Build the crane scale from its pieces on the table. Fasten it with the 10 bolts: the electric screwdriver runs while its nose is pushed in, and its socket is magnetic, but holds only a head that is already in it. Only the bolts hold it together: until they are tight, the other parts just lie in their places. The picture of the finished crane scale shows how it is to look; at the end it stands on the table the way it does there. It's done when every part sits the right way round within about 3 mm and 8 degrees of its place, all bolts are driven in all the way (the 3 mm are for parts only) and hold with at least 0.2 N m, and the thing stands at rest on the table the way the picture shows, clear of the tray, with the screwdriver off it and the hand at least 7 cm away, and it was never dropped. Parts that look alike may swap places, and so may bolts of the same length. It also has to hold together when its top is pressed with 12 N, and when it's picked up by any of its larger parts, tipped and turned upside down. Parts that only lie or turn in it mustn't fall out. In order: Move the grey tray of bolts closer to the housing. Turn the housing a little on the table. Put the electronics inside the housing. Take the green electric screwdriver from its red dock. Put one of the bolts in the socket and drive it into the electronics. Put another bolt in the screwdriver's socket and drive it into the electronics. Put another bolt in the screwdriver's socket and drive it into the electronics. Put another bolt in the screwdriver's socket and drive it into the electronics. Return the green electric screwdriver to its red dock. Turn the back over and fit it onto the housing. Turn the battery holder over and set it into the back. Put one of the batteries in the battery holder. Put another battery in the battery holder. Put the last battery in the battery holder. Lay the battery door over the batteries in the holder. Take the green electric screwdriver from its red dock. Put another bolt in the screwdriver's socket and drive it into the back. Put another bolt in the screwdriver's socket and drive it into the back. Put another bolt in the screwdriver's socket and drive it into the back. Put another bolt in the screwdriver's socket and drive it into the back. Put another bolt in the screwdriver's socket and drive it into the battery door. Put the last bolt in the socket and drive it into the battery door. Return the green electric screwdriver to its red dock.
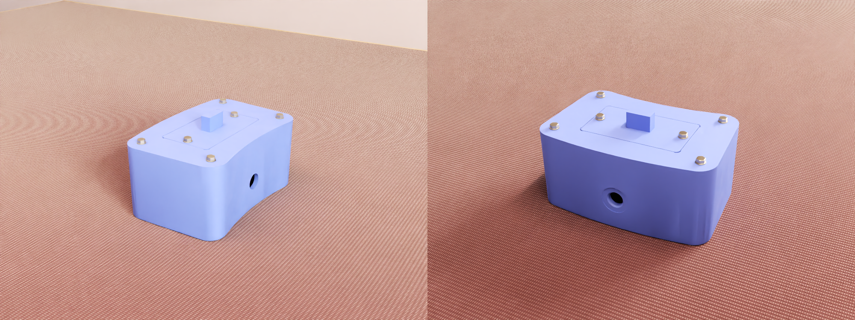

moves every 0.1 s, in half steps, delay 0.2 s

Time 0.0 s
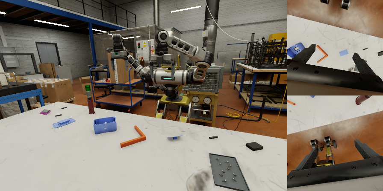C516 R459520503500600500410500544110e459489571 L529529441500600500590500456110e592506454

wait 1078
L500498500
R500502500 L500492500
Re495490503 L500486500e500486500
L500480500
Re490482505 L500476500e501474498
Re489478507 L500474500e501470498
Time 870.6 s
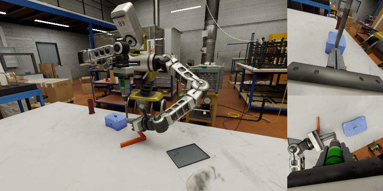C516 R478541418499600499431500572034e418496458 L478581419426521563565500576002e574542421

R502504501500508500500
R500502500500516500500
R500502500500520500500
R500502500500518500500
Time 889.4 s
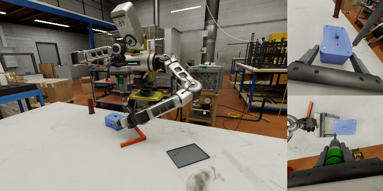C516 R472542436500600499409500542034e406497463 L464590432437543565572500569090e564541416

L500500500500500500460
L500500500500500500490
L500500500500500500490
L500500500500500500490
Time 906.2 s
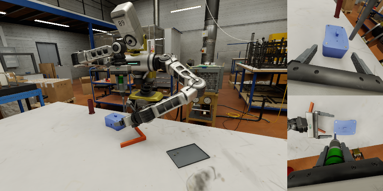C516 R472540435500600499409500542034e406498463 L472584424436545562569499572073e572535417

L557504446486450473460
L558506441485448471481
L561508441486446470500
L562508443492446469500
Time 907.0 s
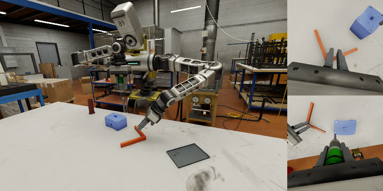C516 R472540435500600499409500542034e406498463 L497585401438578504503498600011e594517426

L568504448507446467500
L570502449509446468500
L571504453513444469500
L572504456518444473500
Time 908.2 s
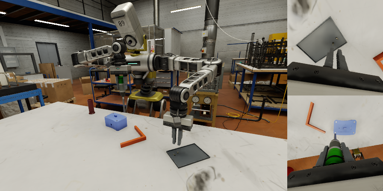C516 R472540435500600499409500542034e406498463 L537590373499600500411499546011e587516421

L500506500
hold
hold
hold
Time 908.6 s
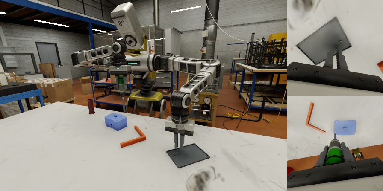C516 R472540435500600499409500542034e406498463 L537593373500600501410500544011e587516420

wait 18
L498502499500496500500
L497506497500488500500
L497512497499482502500
L497516497497482500500
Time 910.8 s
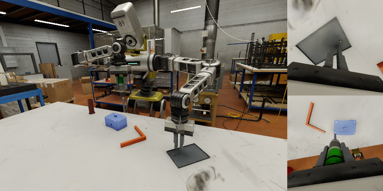C516 R472540435500600499409500542034e406498463 L537594373500600501409500541011e586517420

L496516499498486499500
L497512500
L500508500500498500500
L500502500
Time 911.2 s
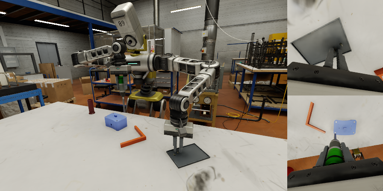C516 R472540435500600499409500542034e406498463 L536597372501600500405501532011e585518419

hold
L500498500500500500496
L500500500
hold
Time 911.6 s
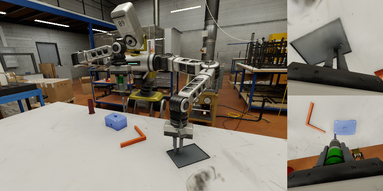C516 R472540435500600499409500542034e406498463 L536597372500600500405500532009e585518419

L500500500500500500497
hold
L498500493e494494495
L496500489500500500505
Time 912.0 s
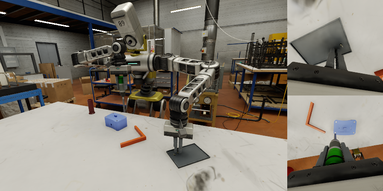C516 R472540435500600499409500542034e406498463 L536597372500600500405500532006e585518419

L496500492
L500500497500500500514
L500500500500500500504
hold
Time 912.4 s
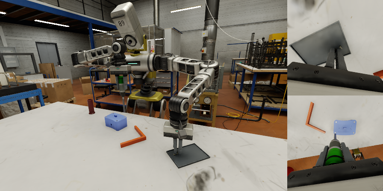C516 R472540435500600499409500542034e406498463 L536597371500600500405500532020e584517418

hold
L502500501
L503500505
L505500510
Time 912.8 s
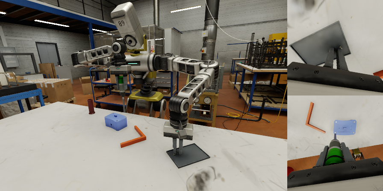C516 R472540435500600499409500542034e406498463 L536597371500600500405500532010e584517418

L504504508
hold
L500504500
L500502500500500500490
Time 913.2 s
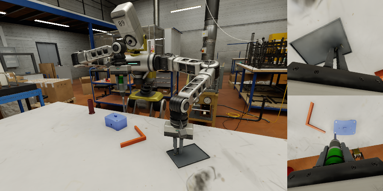C516 R472540435500600499409500542034e406498463 L536598372501600500405500532010e585517419

hold
hold
hold
hold
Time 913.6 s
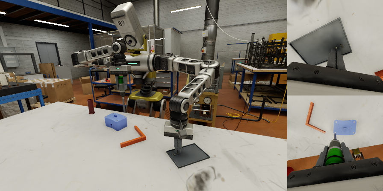C516 R472540435500600499409500542034e406498463 L536598372500600500405500532002e585517419

hold
hold
hold
hold
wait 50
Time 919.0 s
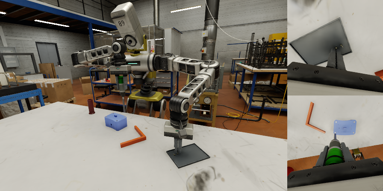C516 R472540435500600499409500542034e406498463 L536598372500600500405500532002e585517419

hold
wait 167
L500494500
L500482500
L496460502497504503500
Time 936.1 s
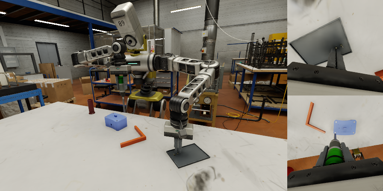C516 R472540435500600499409500542034e406498463 L536598372501600500405500532002e585517419

L493440505495510506500
L485422508488522508500
L475408511480534514500
L467402514475544520500
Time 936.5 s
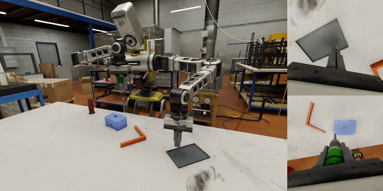C516 R472540435500600499409500542034e406498463 L535586373497600495408499539002e589514422

L460402519472550524500
L452410522472552524500
L447418526472552524500
L439432535477552527500
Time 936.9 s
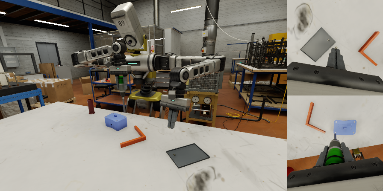C516 R472540435500600499409500542034e406498463 L526565377476595480428497569002e598509430

L433446545481550531500
L425462557486550535500
L418474562490552536500
L416490565490552536500
